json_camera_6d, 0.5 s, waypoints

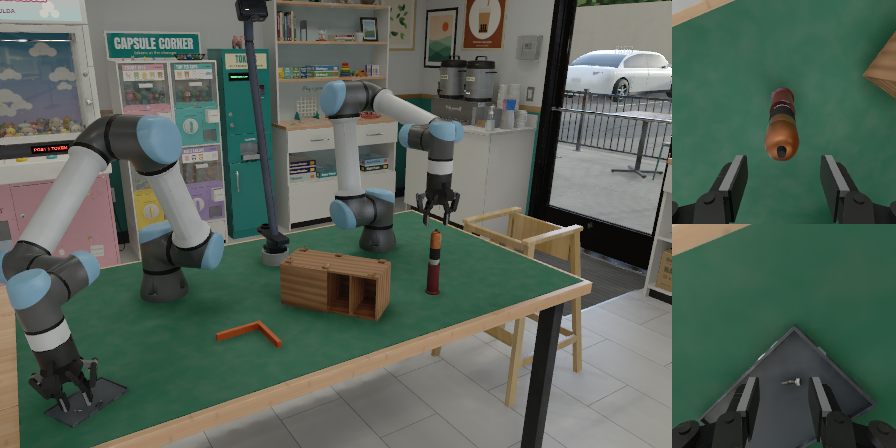R -558 372 1129, 13 91 40, -96 22 -19, 38. L 313 -16 1645, -1 95 31, -98 5 -18, 55. Camera 758, 0 -95 -32
{"right": {"position": [-0.558, 0.372, 1.129], "rotation": [0.257, 0.354, -0.899, -0.957, 0.219, -0.188], "gripper": 0.038}, "left": {"position": [0.313, -0.016, 1.645], "rotation": [0.189, 0.309, -0.932, -0.982, 0.053, -0.181], "gripper": 0.055}}

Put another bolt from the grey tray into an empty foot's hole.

{"right": {"position": [-0.566, 0.368, 1.127], "rotation": [-0.203, 0.614, -0.763, -0.905, 0.180, 0.386], "gripper": 0.037}, "left": {"position": [0.313, -0.016, 1.645], "rotation": [0.189, 0.310, -0.932, -0.982, 0.054, -0.181], "gripper": 0.055}}
